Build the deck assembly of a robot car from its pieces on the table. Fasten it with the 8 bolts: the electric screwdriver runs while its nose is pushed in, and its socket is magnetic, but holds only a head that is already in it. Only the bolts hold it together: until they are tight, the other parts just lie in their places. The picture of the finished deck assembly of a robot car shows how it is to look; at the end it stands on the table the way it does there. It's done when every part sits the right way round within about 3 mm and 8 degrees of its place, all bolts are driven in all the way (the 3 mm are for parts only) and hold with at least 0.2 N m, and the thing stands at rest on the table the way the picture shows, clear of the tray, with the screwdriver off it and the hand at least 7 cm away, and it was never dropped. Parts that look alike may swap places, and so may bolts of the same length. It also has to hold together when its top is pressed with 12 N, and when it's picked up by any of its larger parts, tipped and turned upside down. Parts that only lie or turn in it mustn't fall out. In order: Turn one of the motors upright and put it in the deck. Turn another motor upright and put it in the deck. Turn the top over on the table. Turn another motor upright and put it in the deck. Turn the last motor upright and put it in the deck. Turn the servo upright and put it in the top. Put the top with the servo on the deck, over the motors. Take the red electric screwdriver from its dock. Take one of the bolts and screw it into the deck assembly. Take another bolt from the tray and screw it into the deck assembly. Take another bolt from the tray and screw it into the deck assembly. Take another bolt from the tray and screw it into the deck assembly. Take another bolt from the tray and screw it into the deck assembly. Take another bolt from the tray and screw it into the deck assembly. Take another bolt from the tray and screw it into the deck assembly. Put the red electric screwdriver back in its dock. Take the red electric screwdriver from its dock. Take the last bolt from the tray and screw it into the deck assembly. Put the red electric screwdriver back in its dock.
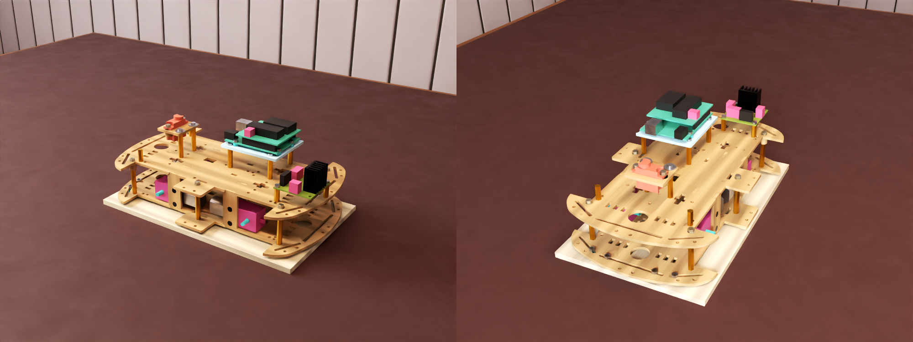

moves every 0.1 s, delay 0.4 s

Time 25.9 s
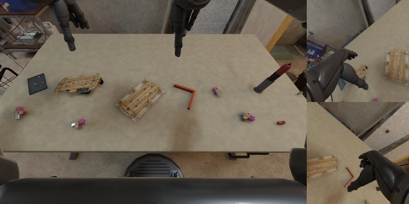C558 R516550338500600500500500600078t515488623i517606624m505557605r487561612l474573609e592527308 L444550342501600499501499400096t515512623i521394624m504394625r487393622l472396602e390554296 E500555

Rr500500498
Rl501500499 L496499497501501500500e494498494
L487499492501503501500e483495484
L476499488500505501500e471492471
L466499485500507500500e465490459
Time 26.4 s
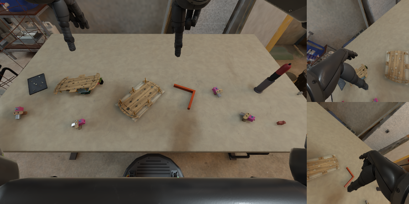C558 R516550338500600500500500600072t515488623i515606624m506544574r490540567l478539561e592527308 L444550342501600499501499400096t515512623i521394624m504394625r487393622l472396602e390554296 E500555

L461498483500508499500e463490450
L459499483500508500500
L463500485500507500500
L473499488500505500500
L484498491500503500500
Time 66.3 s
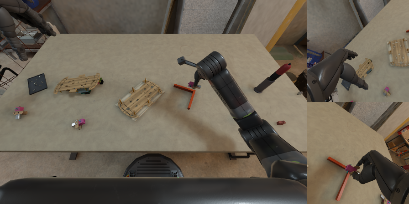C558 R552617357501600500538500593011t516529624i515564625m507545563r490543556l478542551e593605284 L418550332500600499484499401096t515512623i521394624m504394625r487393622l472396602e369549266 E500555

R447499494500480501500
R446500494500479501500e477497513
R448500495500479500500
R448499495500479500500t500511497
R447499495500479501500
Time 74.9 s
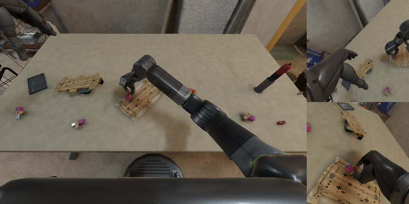C558 R467631350496599484423507564010t515529624i515564625m507545563r490543556l478542551e551601300 L419550332500600499484499401096t515512623i521394624m504394625r487393622l472396602e370549266 E500555

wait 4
R500499499
Ri501490498
R501500500
Rt501511497
R503499500i502489497
R503500500
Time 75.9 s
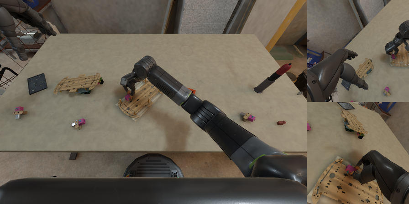C558 R467632350496598483423508563010t515529624i515564625m507545563r490543556l478542551e551601300 L419550332500600500484500401096t515512623i521394624m504394625r487393622l472396602e370549267 E500555

R503499500
R503499500
R503499499
R503499499
R502499499501500500500
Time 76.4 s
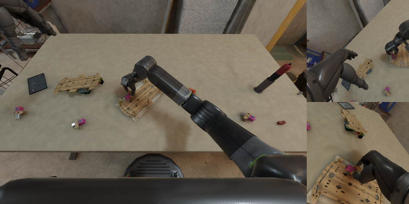C558 R467633350496598483423508563010t515530624i515564626m507545563r490543556l478542551e551601300 L419550332500600500484500401096t515512623i521394624m504394625r487393622l472396602e370549267 E500555

R502499498502500499500
R501499496504500499500
R500500495506501498500
R500500495507501498500
R500500495507500499500
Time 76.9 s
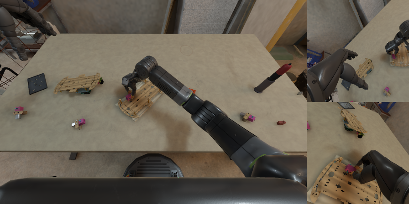C558 R468633351496599484423507563010t515530624i515564626m507545563r490543556l478542551e552601300 L419550332500600499484500401096t515512623i521394624m504394625r487393622l472396602e370549267 E500555

R500500496506500500500
R500500496505500501500
R500499497
R499499498
hold
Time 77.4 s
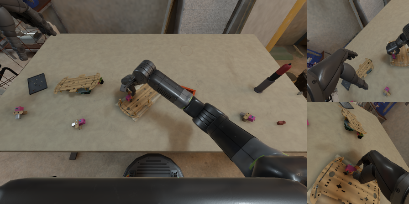C558 R468633349498600494423502564010t515530624i515565626m507545563r490543556l478542551e554603298 L419550332500600500484500401096t515512623i521394624m504394625r487393622l472396602e370549267 E500555

R501499499
R502499499
R502499500
hold
hold
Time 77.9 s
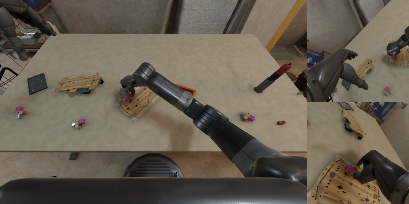C558 R467633348497600497424500564010t515530624i515565626m507545563r490543556l478542551e554604297 L419550332500600500484500401096t515512623i521394624m504394625r487393622l472396602e370549267 E500555

hold
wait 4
Re489510489
hold
hold
R501499500501500500500
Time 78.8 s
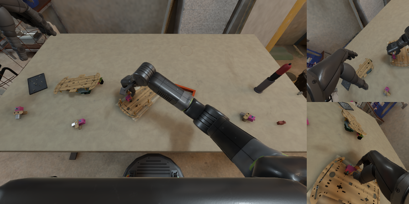C558 R467633349497600497424500564010t515530624i515565626m507545563r490543556l478542551e554604297 L419550332500600500484500401096t515512623i521394624m504394625r487393622l472396602e370549267 E500555

hold
hold
Ri501488496
hold
hold
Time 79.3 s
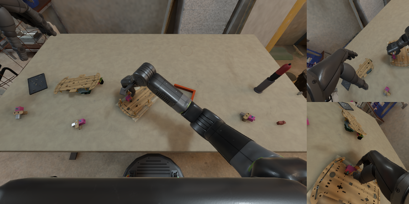C558 R467633349497600497423499564010t515530624i515565626m507545563r490543556l478542551e552607295 L419550332500600500484500401096t515512623i521394624m504394625r487393622l472396602e370549267 E500555

Rt502510497i502489497
hold
hold
Rt501511497
hold
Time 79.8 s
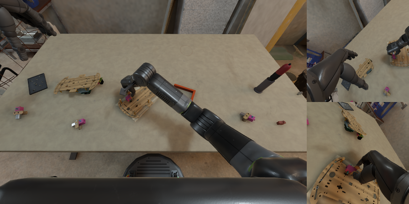C558 R467633349497600498423499564010t515530624i515564625m507545563r490543556l478542551e552607295 L419550332500600500484500401096t515512623i521394624m504394625r487393622l472396602e370549267 E500555

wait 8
Rt500511497
hold
hold
hold
R501497499
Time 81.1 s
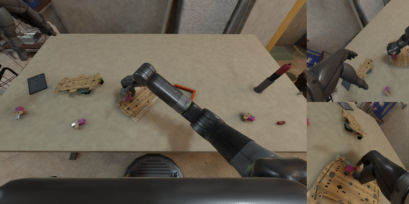C558 R467633349497600498423499564010t516529624i515564625m507545563r490543556l478542551e552607295 L419550332500600500484500401096t515512623i521394624m504394625r487393622l472396602e370549267 E500555

R501492499
R501489499
hold
hold
hold
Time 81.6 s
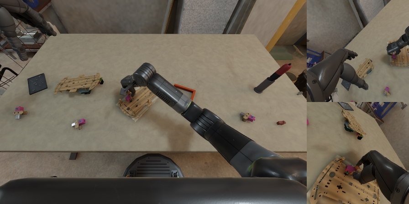C558 R467632349497600498423499564010t515529624i515564625m507545563r490543556l478542551e552607295 L419550332500600500484500401096t515512623i521394624m504394625r487393622l472396602e370549267 E500555

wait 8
Rt501510498
hold
hold
hold
hold
hold
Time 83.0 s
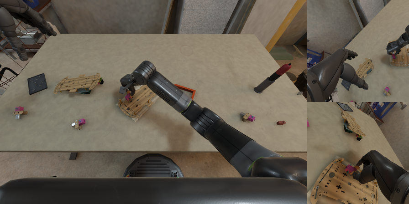C558 R467630349497600498423499564010t515529624i515564625m507545563r490543556l478542551e552606295 L419550332500600500484500401096t515512623i521394624m504394625r487393622l472396602e370549267 E500555

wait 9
Rt502511497
hold
hold
Rt501511497
hold
hold
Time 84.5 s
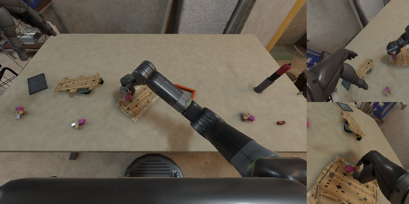C558 R467630349497600498423499564010t516529624i515564625m507545563r490543556l478542551e552606295 L419550332500600500484500401096t515512623i521394624m504394625r487393622l472396602e370549267 E500555

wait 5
Rt500511497
hold
hold
hold
R501498500499500500500
R500499502494500502500e500492507
R500500505488500504500e501486513
R501502505489500504500
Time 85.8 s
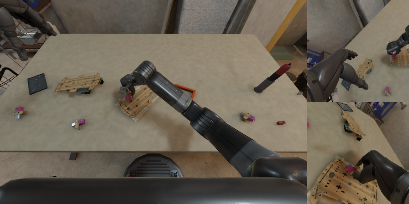C558 R467630349497600498423499564010t515529624i515564625m507545563r490543556l478542551e552606295 L419550332500600500484500401096t515512623i521394624m504394625r487393622l472396602e370549267 E500555

R501504502493500502500
hold
R501500499
hold
hold
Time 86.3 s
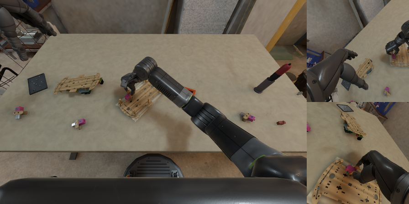C558 R467631350494599486423504564010t515529624i515564625m507545563r490543556l478542551e552602299 L419550332500600499484500401096t515512623i521394624m504394625r487393622l472396602e370549266 E500555

Rt501511497
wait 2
R501500499
hold
R502500500
hold
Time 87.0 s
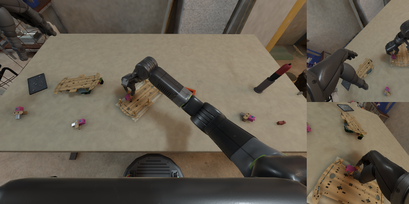C558 R467632350493598484423505564010t515529624i515564625m507545563r490543556l478542551e552602299 L419550332500600500484500401096t515512623i521394624m504394625r487393622l472396602e370549266 E500555

R502499500
R501499500
R502500500
hold
R503500500
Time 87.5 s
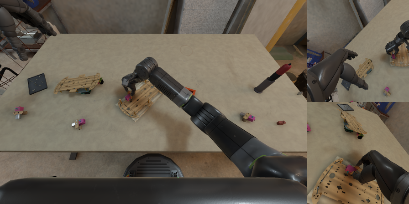C558 R467632350493598484423505564010t515529624i515564625m507545563r490543556l478542551e552603298 L419550332500600500484500401096t515512623i521394624m504394625r487393622l472396602e370549266 E500555

R503499500
R504499500
R503499499501500500500
R502499498502500500500
R501500497504500499500
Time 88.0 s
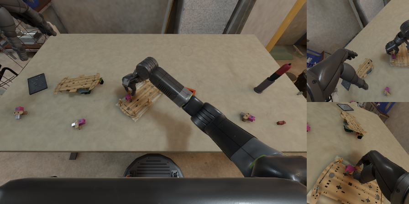C558 R468633351493598484423505564010t515530624i515564625m507545563r490543556l478542551e552603299 L419550332500600500484500401096t515512623i521394624m504394625r487393622l472396602e370549267 E500555

R500499496505500499500
R500499495506500499500
R499499495507500499500
R499500495507500499500
R500500496506500500500
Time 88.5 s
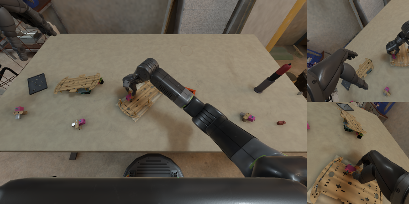C558 R468633350494599487423504564010t516530624i516564625m507545563r490543556l478542551e553603298 L419550332500600500484500401096t515512623i521394624m504394625r487393622l472396602e370549267 E500555

R500499497504500501500
R499500498
R499500498
R500499498
R501499498
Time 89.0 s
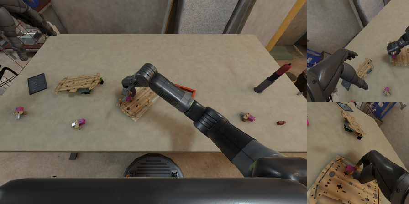C558 R468633349495600498424497564010t516530624i516564625m507545563r490543556l478542551e555606296 L419550332500600500484500401096t515512623i521394624m504394625r487393622l472396602e370549267 E500555

hold
R502499500
hold
hold
hold
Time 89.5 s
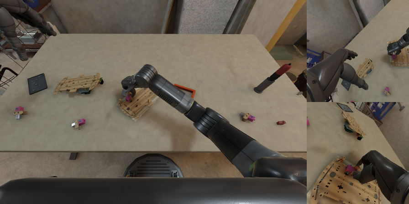C558 R468633348494600499423496564010t515530624i515564625m507545563r490543556l478542551e555606295 L419550332500600500484500401096t515512623i521394624m504394625r487393622l472396602e370549267 E500555

hold
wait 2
Re489509490
hold
R500499499
Rt502510497
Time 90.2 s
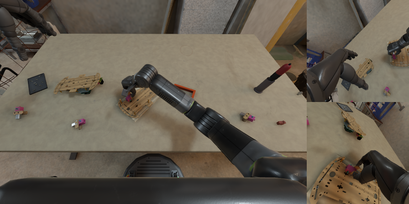C558 R468633348494600499424497564010t515530624i515564625m507545563r490543556l478542551e555606295 L419550332500600500484500401096t515512623i521394624m504394625r487393622l472396602e370549267 E500555

hold
hold
hold
hold
hold
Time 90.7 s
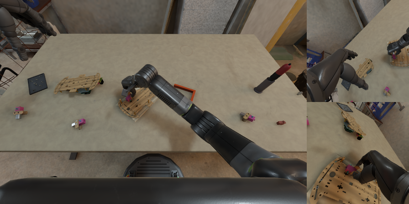C558 R468633349494600499423497564010t516529624i515564625m507545563r490543556l478542551e553609293 L419550332500600500484500401096t515512623i521394624m504394625r487393622l472396602e370549267 E500555

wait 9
Rt500510498
hold
hold
Rt501511497
hold
hold
hold
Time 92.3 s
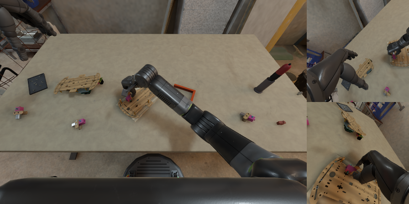C558 R468633349494600499423497564010t515529624i515564625m507545563r490543556l478542551e553608293 L419550332500600500484500401096t515512623i521394624m504394625r487393622l472396602e370549267 E500555

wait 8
Rt501510497
Rt501505499i501495499
Rt500500501i500501500
Rt500499500
Rt500499500i500501500
Rt500498500i500502500
Rt500497500i500503500
Rt500493500i500506500m500499505r500500503l500499501
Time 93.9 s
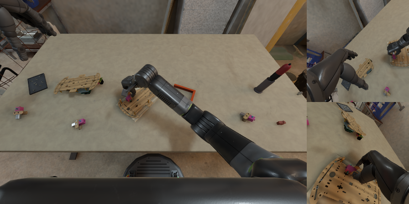C558 R468633349494600499424497564012t515528625i516566626m507545563r490543556l478542551e553608293 L419550332500600500484500401096t515512623i521394624m504394625r487393622l472396602e370549267 E500555

Rm500498507r500499504l501498505
Rm500498507r500498507l500498504
Rm500500506r500499504l500499506
Rr500500503l500499504
Rm500501503r500500502
Rr500500502l501500501
